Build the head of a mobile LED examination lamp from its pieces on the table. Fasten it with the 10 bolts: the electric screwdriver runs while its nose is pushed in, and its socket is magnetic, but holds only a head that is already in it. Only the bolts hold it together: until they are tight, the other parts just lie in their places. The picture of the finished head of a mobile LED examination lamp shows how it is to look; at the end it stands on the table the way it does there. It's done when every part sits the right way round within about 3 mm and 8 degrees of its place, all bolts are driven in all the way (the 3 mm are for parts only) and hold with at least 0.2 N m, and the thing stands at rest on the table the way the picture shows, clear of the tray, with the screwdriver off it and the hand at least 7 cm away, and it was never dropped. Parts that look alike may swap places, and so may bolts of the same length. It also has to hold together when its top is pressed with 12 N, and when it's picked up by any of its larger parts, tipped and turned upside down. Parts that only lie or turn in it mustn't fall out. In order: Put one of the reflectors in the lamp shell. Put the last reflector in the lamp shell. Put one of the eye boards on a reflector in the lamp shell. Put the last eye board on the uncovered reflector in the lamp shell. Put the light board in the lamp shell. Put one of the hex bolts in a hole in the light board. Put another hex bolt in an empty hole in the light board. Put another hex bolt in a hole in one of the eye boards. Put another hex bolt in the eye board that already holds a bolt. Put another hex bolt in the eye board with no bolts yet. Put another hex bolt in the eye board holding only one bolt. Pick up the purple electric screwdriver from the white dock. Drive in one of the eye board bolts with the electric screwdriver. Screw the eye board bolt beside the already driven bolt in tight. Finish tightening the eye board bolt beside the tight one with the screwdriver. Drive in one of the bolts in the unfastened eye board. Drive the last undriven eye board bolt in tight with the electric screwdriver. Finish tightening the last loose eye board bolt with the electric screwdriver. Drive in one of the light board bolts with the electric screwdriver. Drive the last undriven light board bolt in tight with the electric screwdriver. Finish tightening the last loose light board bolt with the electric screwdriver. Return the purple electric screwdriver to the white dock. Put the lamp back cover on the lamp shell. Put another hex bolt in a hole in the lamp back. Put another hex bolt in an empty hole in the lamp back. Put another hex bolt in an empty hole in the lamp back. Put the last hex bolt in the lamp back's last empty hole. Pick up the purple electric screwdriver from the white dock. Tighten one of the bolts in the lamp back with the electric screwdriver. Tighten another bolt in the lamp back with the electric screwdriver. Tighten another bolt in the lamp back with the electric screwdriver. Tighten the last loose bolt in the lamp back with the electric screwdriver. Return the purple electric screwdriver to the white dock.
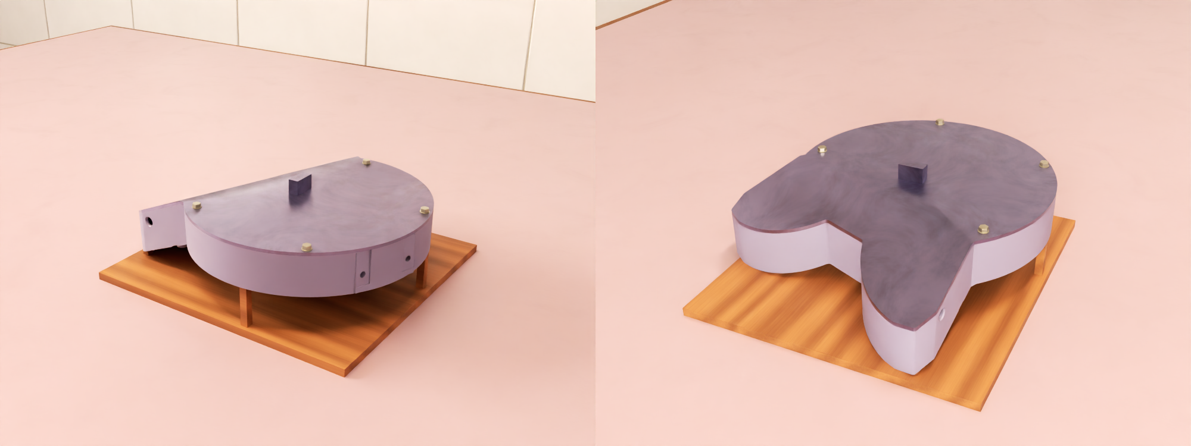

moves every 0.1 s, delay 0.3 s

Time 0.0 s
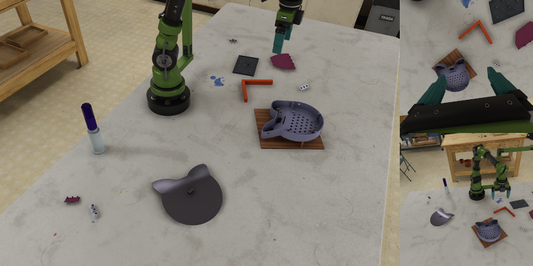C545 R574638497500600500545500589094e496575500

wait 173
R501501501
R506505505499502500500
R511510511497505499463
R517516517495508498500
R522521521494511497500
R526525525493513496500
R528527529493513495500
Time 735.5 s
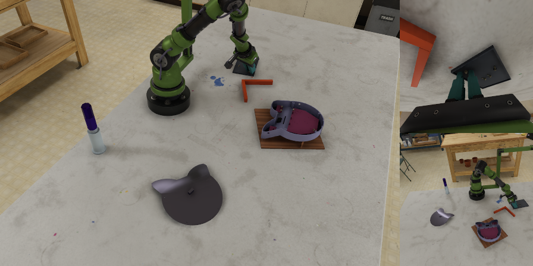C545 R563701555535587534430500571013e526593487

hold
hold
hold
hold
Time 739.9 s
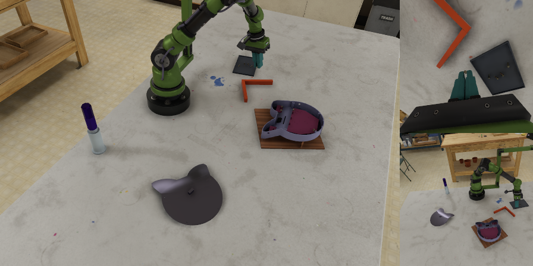C545 R570692548519598494423519561006e527592496

R509498490486497509500
R510498490486498510500
R509498491486498510500
R509498491487498510500
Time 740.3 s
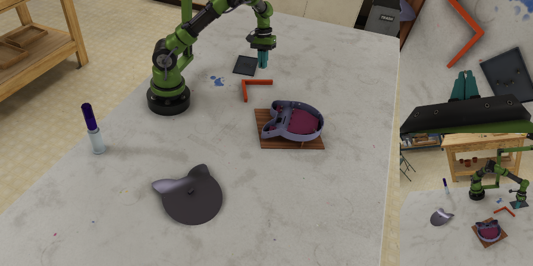C545 R573691545509596475419522554006e532596505

R509498491487498511500
R508498492487498512500
R508499492488498512500
R509499491489498512500
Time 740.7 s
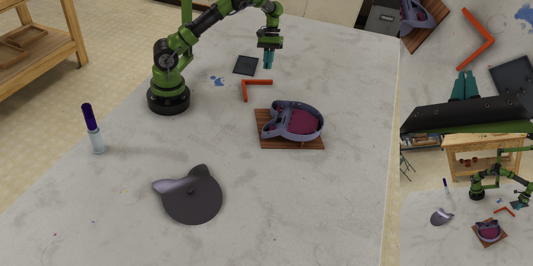C545 R578690540494589454413519547006e536604514

R508504491490499512500
R506510493491499510500
R504514495494499507500
R502516498
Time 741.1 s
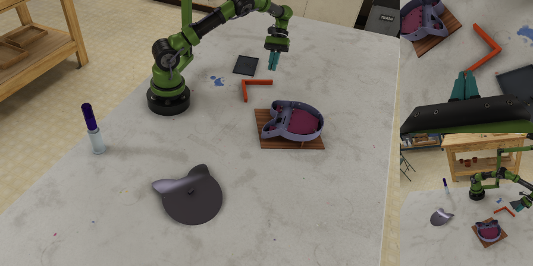C545 R581689537482578440410511542006e540614525

R500512499
hold
hold
hold
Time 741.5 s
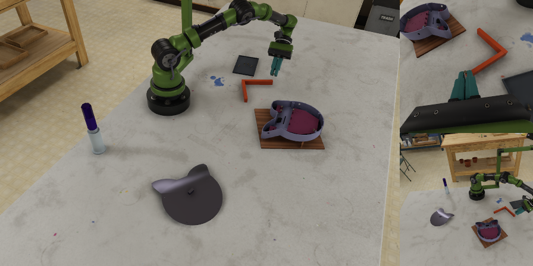C545 R583695535473568432409503540006e542624531

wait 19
R500501500
R500505500
R500508500
R500507500
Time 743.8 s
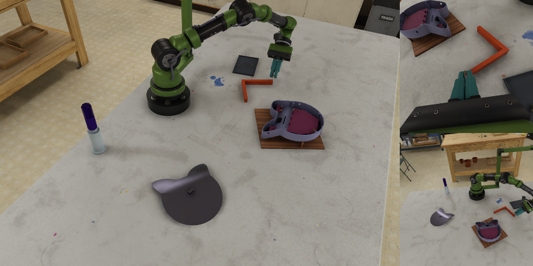C545 R583696534473568432408504540006e543624531

R500505500
R500504500
R500503500
hold
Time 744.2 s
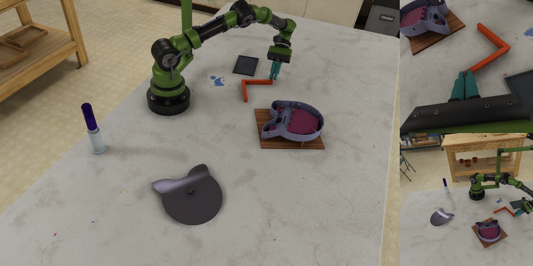C545 R583699534473568432408504540006e543626531

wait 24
R500501500500500500509
hold
hold
hold
hold
